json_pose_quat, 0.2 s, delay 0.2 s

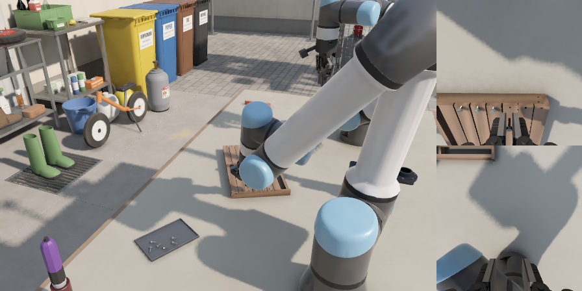R 220 -330 1023, -1 0 -100, 45 -89 0, 30. L 345 144 834, 14 -33 -93, 90 44 -2, 6. Camera 73 1046 1454, 34 -82 -47, -93 -38 -2
{"right": {"position": [0.220, -0.330, 1.023], "rotation": [0.002, -0.973, -0.229, 0.003], "gripper": 0.030}, "left": {"position": [0.345, 0.144, 0.834], "rotation": [0.150, 0.519, 0.835, -0.105], "gripper": 0.006}}

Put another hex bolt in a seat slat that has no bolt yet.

{"right": {"position": [0.219, -0.331, 1.023]}, "left": {"position": [0.345, 0.143, 0.830], "rotation": [0.155, 0.520, 0.833, -0.107], "gripper": 0.005}}
